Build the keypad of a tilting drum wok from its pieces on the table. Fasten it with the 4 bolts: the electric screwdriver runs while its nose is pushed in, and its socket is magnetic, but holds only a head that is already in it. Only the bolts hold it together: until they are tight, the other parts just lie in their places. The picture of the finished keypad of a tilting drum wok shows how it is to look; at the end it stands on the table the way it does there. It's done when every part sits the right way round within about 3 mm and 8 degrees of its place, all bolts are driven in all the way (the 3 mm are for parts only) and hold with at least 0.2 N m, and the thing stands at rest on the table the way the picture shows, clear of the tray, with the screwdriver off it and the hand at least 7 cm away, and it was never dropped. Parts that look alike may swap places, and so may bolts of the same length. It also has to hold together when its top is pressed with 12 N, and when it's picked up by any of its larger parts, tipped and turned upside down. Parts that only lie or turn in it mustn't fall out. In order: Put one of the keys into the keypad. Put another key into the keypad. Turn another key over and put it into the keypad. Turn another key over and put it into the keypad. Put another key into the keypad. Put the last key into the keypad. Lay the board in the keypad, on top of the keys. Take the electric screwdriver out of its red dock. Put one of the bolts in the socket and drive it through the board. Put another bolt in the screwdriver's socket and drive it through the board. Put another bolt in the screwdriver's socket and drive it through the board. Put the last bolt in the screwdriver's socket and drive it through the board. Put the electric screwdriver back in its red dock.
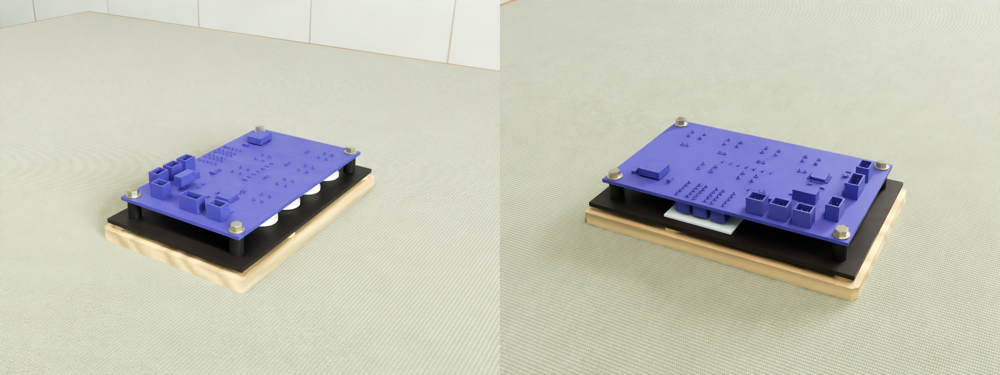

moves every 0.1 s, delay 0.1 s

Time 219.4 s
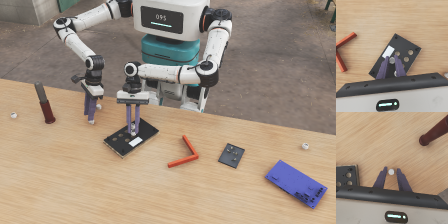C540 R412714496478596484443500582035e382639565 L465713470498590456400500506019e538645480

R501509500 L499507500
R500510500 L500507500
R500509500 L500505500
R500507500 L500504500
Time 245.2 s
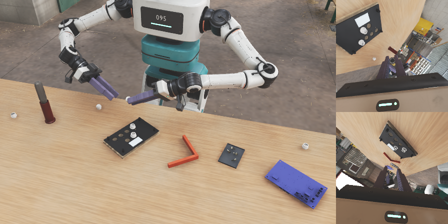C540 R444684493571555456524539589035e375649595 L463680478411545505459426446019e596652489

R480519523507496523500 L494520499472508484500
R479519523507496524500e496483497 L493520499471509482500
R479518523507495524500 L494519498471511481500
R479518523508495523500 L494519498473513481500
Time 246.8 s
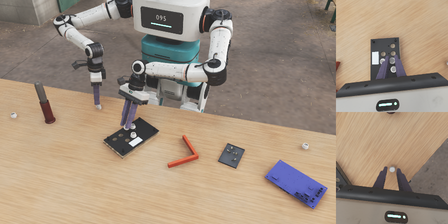C540 R416714523490599497475500597035e376644583 L456713477472590465423501563019e545642478

R500502500
hold
hold
hold
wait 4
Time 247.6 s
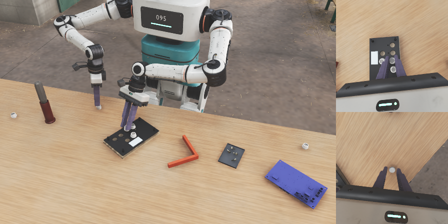C540 R416714523490599497475500597035e376644584 L456714477472590465422500563019e545643478

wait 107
R500501500
R500505501 L500502500
R500509501 L499504501
R500510501 L499506501
R500510501 L499506501
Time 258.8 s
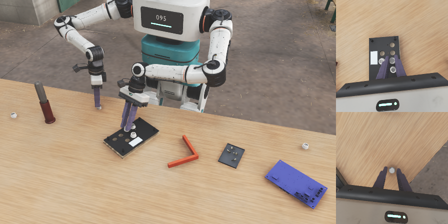C540 R416718524490599497475500597035e376645584 L455715477472590465422500563019e545644478

R500508501 L500505501
R500506500 L500504501
hold
R500501500500500500465 L500502499
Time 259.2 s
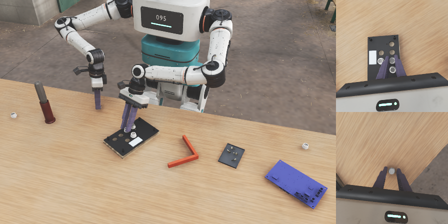C540 R416720524490599497475500597035e376646584 L455717477472590465422500563019e544644478

hold
hold
hold
hold
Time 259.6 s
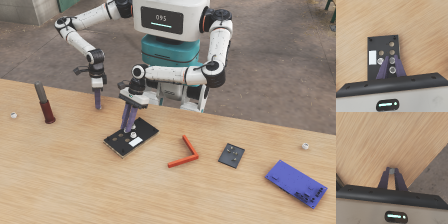C540 R416720524490599497475500597019e376646584 L455717477472590465422500563019e544645478

hold
hold
L500501500
hold
Re502506502 Le496489498
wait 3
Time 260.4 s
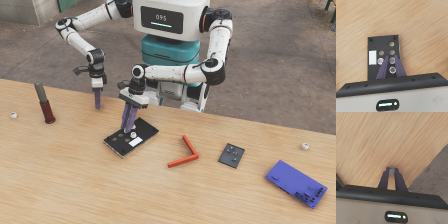C540 R416720524490599497475500597019e376648585 L455717477472590465422501563019e544642478

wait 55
L500501500501500500516
hold
hold
hold
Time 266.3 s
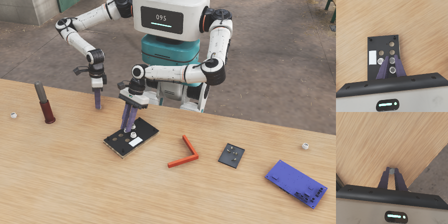C540 R416720524490599497475500597019e376648585 L455717477472590466422500563035e544642478

L499499500
R500498500 L499496500
R500494500 L500493500
R500488499499500500500 L501488500500499501500
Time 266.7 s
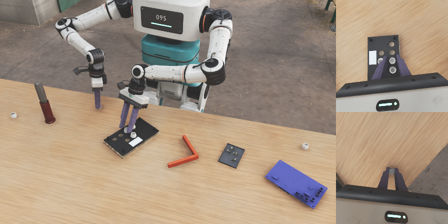C540 R416719524490599497475500597019e376647585 L455716477472590466422500563035e544641477

R501484498499501499500 L502483500501498503500
R505480495499503496500 L504479499504496507500
R509478492498505492500 L506477498506493511500
R513479489496508488500 L508477497509489516500
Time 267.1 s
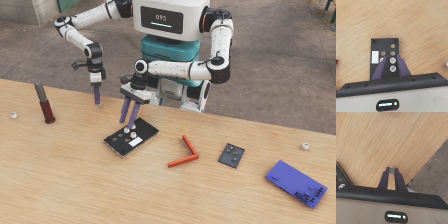C540 R418711522496600495479504598019e375644585 L457707477465588468419489558035e551639476

R516481485495511484500 L509478497513487520500
R520483481495514480500 L511479496516486523500
R523484478495515478500 L512480496518485524500
R524485478496515476500 L512480496520485524500
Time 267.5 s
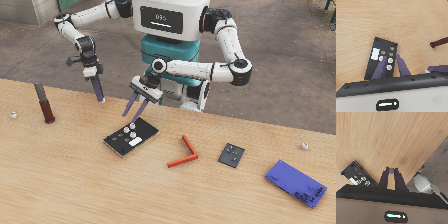C540 R425704515518597487499513599019e375644588 L461699476446581477418456536035e568641477

R524485479497515475500 L513480496522487523500
R523484478499515475500 L513480497523488522500
R523484478500514475500 L513480497524489522500
R523483478501513475500 L514480498526491521500
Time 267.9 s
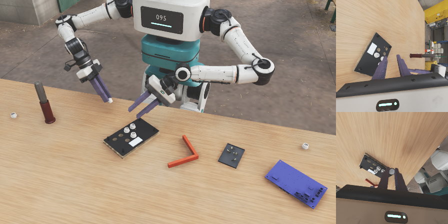C540 R437696504552582476529510595019e375647591 L467689474422561490439421495035e595645486

R523482478502512474500 L514479497527493520500
R522482479503511474500 L512479496526494518500
R522482479503510473500 L509480497525495516500
R521481479504508473500 L503484501521497513500
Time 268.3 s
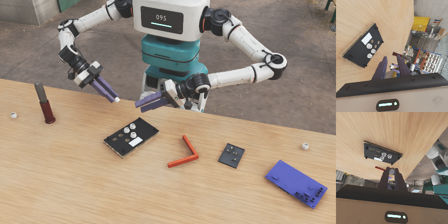C540 R447688495575557468545490589019e378654589 L473680473408540501464417457035e606645494

R520481479506507473500 L497488504517499510500
R519482480507506474500 L492492505511500507500
R518482482506505475500 L489495506506500504500
R516484484505504478500 L490498505
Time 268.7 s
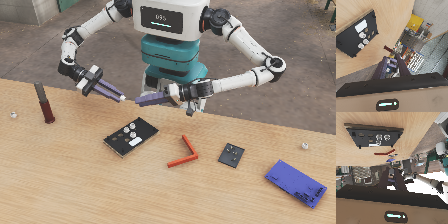C540 R454680487589531465544466583019e382661585 L471676474405529506473423443035e606649496

R513487487505503482500 L492500504
R509491491504501488500 L496500502
R505495495502501492500
R503497498
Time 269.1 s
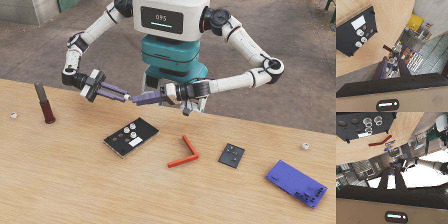C540 R459675482593511464537451579019e388668581 L468676475404529506473423442035e604650494

hold
hold
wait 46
L499500501
L495500503
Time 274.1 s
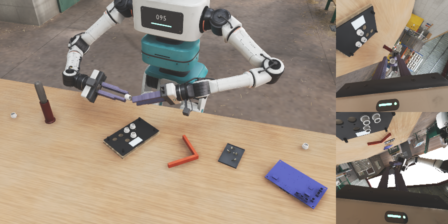C540 R459675482593510463536450579019e388669581 L468676475404529506473423442035e604650494

L491500505500500501500
L490500505
L491501505
L493500504
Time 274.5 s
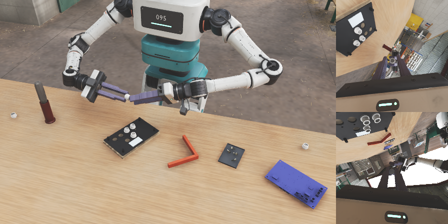C540 R459675482593510463536450579019e388669581 L465676477404528506474423442035e601651492

L494500503
L495500502
L497500501500500500465
L499500501
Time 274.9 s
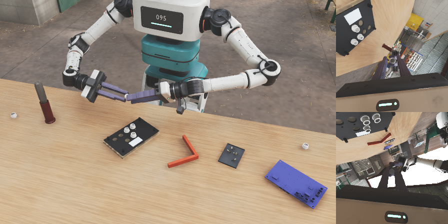C540 R459675482593510463536450579019e388669581 L462676479404528506474423442035e600650491

hold
hold
hold
hold
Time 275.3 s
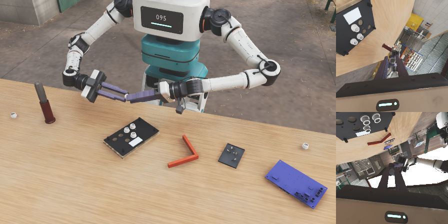C540 R459675482593510463536450579019e388669581 L462676479404528506474423442019e600650491

hold
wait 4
Le499519508
hold
hold
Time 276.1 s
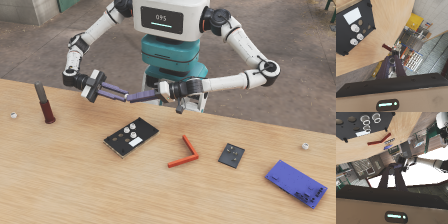C540 R459675482593510463536450579019e388669581 L462676479404528506474423442019e599655493

hold
hold
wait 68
R500500500500500500516
hold
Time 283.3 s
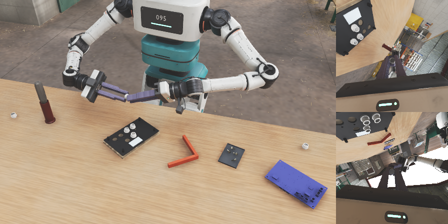C540 R459675482593510463536450579019e388669581 L462676479404528506474423442019e599655493

hold
hold
R499500500
R497500501
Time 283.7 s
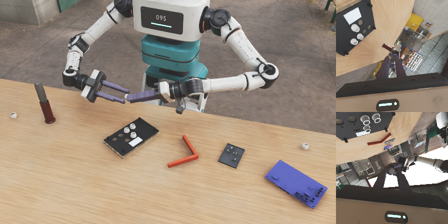C540 R459675482593510463536450579035e388669581 L462676479404528506474423442019e599655493

R494500503
R488498505500500501500
R482493507499500503500
R477486507497500507500 L501501499499500499500
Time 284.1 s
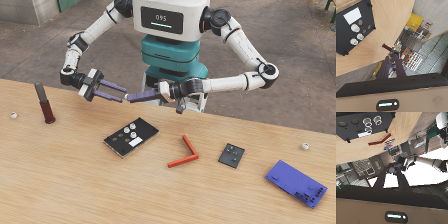C540 R454674484592511463538452579035e386667583 L462676479404528506474423442019e599655493

R472480508496501510500e482475510 L503502497497501498500
R468474507495501514500 L503505496492501496500
R465468506495501517500 L502508494487502494500
R461466506494500519500 L500513493481504490500
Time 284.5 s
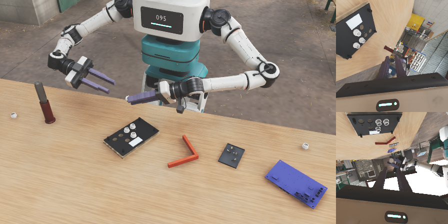C540 R440662487588527460547466581035e378654588 L463678477406534504468418452019e599653492

R458467506494500521500 L498517492476505487500
R455470506494499521500 L496519492473506485500
R453473506494498521500 L496520491471508483500
R450478505495497521500 L495520490471510481500
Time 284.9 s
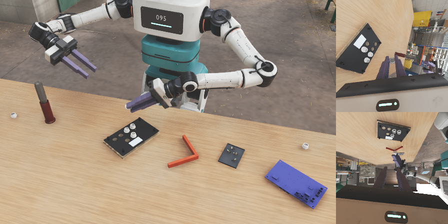C540 R421649489576550458553490584035e374641589 L462686473416554496447416490019e593649487

R447482506495497522500 L495520490472512480500
R446486507496496522500 L495520490474513479500
R444490508497496522500 L496519490475514479500
R444496508497495521500 L496519491477516478500e463484486
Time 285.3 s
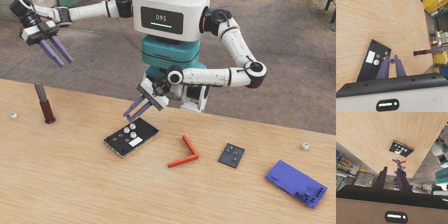C540 R397642493558569457548513587035e373631586 L459695469434573485427441534019e579646480

R443502508498494521500 L496519491479517477500
R443509508499493522500 L496519492481517478500
R444515508500493522500 L496520492483517479500
R445521508501493522500 L497520493487514482500
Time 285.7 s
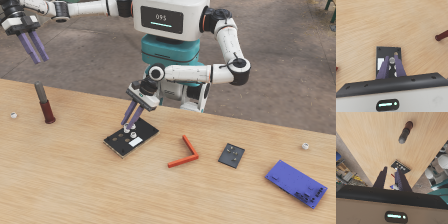C540 R372645497538584461533528590035e373625583 L458704465456586476427481566019e562639476

R446527507501493522500 L498520496491511486500
R449532506502492522500 L499519498494507491500
R452537507503491522500 L499516498496504495500
R456541506504491521500 L500512499
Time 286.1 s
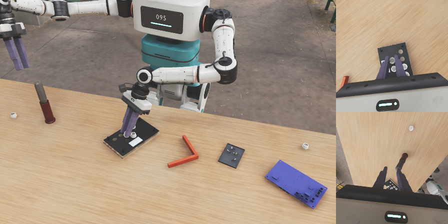C540 R350658500514593466511532594035e373625583 L457712463466590471434500575019e553639476

R459544506505492520500 L500508501
R463547505506491520500
R466549505507491520500 L500501500
R469551505507491520500
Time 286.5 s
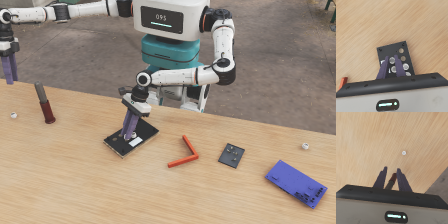C540 R333677503490596475490524597035e373630584 L457714464466590471434500575019e553640476

R472552505508491519500
R476551505508492518500 L500500500
R480548504507493516500
R484544503505494512500
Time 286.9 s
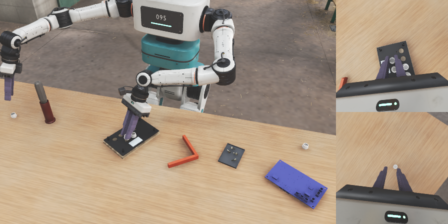C540 R322699505468593484474507596035e374637585 L457714464466590471434500575019e553640476

R488538502504495509500
R493530501502497506500
R496522500501499504500
R498514500
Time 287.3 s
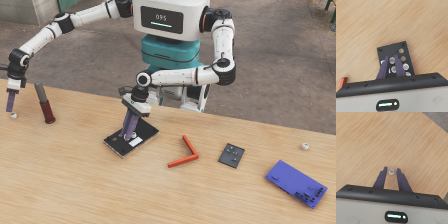C540 R318713506459590486469500595035e375642583 L457714464466590471434500575019e553640476

R500508500
R500504500
hold
hold
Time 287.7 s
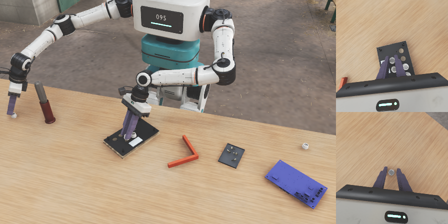C540 R318715506459590486469500595035e376643583 L457714464466590471434500575019e553640476

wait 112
R500502500 L500502500
R499506500 L500504501
R499509500 L500506501
R499510500 L500506500
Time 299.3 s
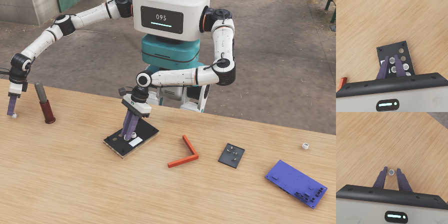C540 R318717506459590486469500595035e376643582 L457715464466590471434500575019e553641476

R499508500 L501505500
R500506500 L500503501
R501504500 L500503500
R500502500500500500465 L500502500
